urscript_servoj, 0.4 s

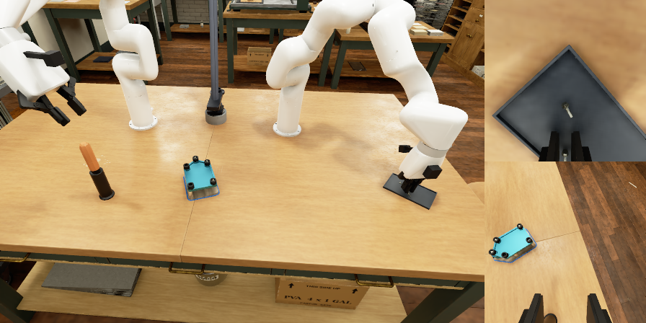R joints -10 0 5 102 36 74 -88, 576 -242 1120, 15 55 -82, 96 -26 0, 40. L joints -35 28 -12 114 8 39 138, 421 713 795, -2 0 -100, -17 99 0, 11. Camera 1093 190 1427, -76 -5 -64, -7 100 1
servoj([-0.1680, 0.0084, 0.0941, 1.7819, 0.6254, 1.2848, -1.5410]) # right
rq_move(139) # right
servoj([-0.6056, 0.4869, -0.2137, 1.9966, 0.1446, 0.6877, 2.4034]) # left
rq_move(223) # left

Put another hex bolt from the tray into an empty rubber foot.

servoj([-0.6068, 0.4965, -0.2122, 1.9973, 0.1479, 0.6778, 2.4010]) # left
